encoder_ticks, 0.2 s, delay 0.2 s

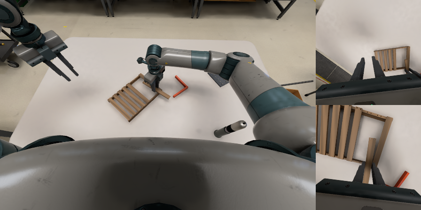R joints 66 13 -87 98 -114 91 29, 524 29 78, -1 0 -100, 82 -57 -1, 24. L joints 74 74 -65 128 -87 100 -78, 443 401 293, 0 0 -100, 75 -66 0, 28. Torso joints 764. Base. Camera 116 4 706, 42 1 -91, 2 -100 0
2794,2197,1063,3165,754,3083,2379,24,2894,2893,1305,3503,1053,3186,1156,28,764,0,0,2048

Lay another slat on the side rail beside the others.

2793,2057,1067,2989,739,3067,2411,23,2894,2892,1305,3504,1054,3186,1157,28,764,0,0,2048
